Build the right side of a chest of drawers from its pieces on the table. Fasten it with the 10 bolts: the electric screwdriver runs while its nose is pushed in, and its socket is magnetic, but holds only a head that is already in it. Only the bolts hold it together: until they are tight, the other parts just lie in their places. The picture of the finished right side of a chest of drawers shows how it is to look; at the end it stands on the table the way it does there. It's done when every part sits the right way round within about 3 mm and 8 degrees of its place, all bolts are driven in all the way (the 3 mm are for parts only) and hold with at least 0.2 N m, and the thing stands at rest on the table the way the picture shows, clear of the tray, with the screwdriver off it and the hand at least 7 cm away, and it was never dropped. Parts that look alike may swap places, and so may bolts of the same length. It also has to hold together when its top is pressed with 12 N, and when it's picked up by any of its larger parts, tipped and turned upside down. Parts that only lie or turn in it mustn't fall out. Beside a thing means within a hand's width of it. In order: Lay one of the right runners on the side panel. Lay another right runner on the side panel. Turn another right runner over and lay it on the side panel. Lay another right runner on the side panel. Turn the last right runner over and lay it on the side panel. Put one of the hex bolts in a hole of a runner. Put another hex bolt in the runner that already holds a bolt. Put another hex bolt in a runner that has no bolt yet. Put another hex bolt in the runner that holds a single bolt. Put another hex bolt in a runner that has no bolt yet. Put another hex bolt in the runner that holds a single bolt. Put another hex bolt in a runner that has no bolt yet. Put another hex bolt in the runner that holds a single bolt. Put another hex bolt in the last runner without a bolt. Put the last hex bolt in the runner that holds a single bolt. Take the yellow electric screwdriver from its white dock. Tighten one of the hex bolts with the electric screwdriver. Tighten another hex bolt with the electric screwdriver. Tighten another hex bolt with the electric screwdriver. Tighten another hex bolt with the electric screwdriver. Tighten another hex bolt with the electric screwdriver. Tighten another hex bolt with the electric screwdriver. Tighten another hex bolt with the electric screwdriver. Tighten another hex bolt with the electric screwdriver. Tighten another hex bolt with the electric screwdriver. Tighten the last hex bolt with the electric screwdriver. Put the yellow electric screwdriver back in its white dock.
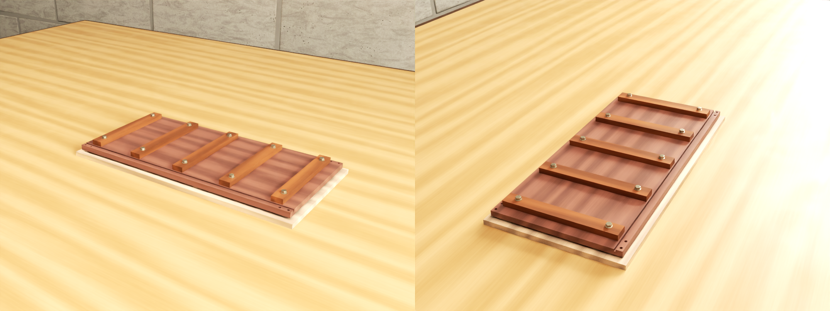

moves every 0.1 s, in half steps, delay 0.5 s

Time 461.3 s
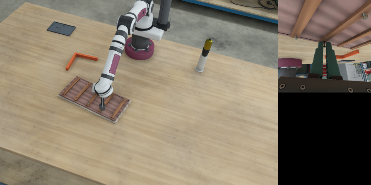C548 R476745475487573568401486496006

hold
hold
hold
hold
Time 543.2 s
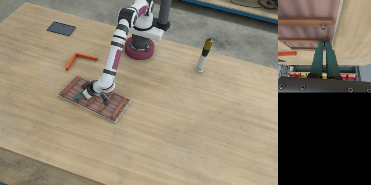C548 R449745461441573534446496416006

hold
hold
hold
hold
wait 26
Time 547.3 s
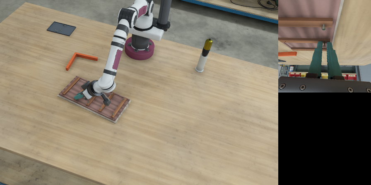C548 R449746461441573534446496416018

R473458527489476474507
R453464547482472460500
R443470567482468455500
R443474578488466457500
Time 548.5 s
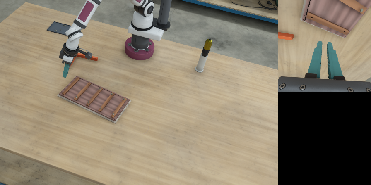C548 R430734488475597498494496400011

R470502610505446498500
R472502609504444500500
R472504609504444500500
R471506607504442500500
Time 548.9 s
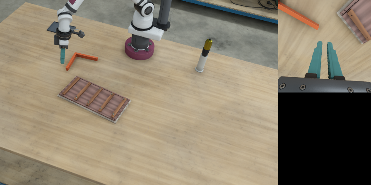C548 R423733509484598491530496405011

R470510605503440501500
R473514606503440503500
R473516606503438503500
R473516606501436502500
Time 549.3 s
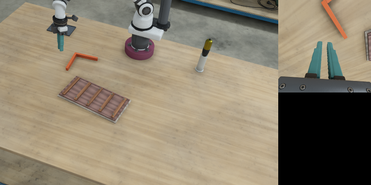C548 R417733531489599487564497423011

R473520606501432502500
R475522605499430503500
R478526602498430501500
R478530602496428502500
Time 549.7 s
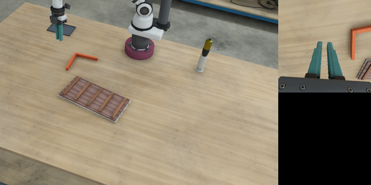C548 R411735552494598483590498457011

R479532599496430502500
R483534593498434501500
R489540568500454500500
R492544536500476500500
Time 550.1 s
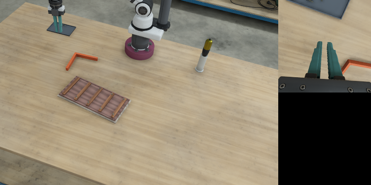C548 R407739573502598479600499505011

R497532512502490499500
R499516503
hold
hold
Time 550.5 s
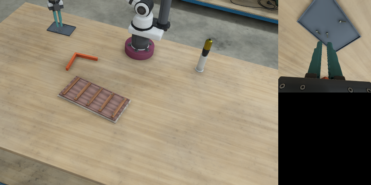C548 R404747592511597479587501549011

hold
hold
hold
hold
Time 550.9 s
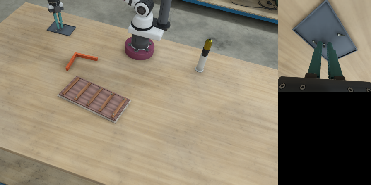C548 R404750593512597480586500551011

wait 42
R500504500
R501510497
R500512496
R499512498
R500508500
hold
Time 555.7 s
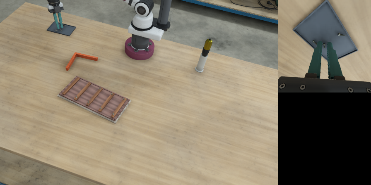C548 R404751593512597480586500551011

R500502500500500500489
hold
hold
hold
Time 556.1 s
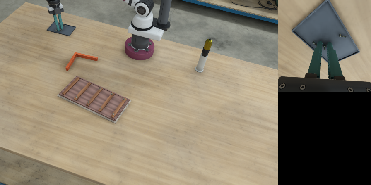C548 R404753593512597480586500551011

hold
hold
hold
hold
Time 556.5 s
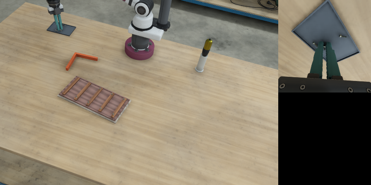C548 R404753593512597480586500551006

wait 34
R502500499
R504486498503500503500
R506468493506502508500
R517458470512504512500
R533460441516506517500
R544466423520508520500
R548472415520508520500
R547474413520508520500
R547476413522508519500
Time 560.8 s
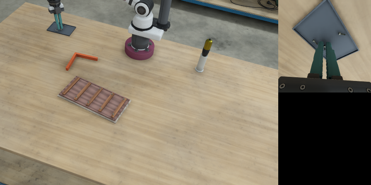C548 R405749592508598483587502550006

R547478413522506519500
R545482410522506519500
R546482407522506519500
R546484407522506519500
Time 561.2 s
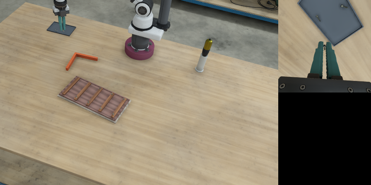C548 R413742576492600498588508546006

R547486409522504521500
R545490410524504520500
R544492412523504518500
R544492412525504517500
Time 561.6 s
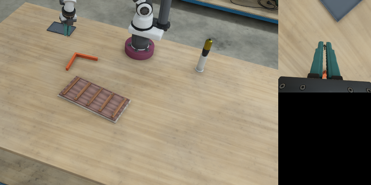C548 R423737556476596517589514544006

R544496412525502517500
R545500410525502517500
R545504410527502516500
R544506408527502516500
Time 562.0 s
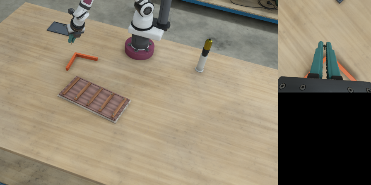C548 R431735540464588532588519544006

R543510406527502516500
R544512402528502514500
R544514403528502514500
R545514405528500514500
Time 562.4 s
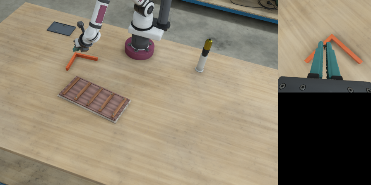C548 R441734520453573550585522547006

R545514410528498514500
R543516415527498512500
R532526440519500509500
R517534468511500504500
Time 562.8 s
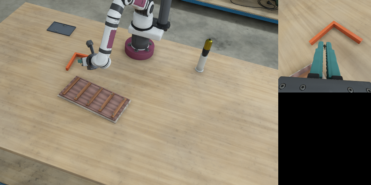C548 R449736502448558563584521550006

R505526487
hold
R499504498
R500502500
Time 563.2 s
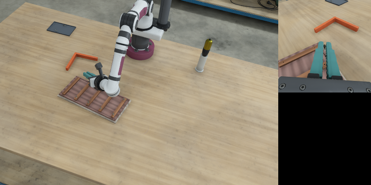C548 R458738485444540573582518554006

hold
hold
hold
hold
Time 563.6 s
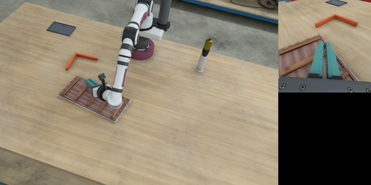C548 R459743482443537573582517555006

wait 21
R500502500
R501506502
R501508502
R503508501
R502506499
R500504500
R500504500
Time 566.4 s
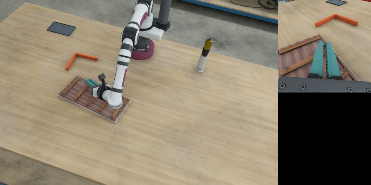C548 R459743482443537574582517554006

hold
R501502497
R502502499
hold
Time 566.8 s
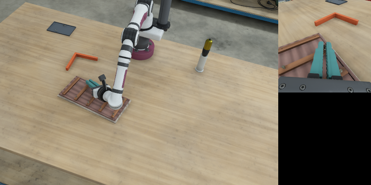C548 R459745482443537574582517554006

R498500501
hold
R500502500
R502502499
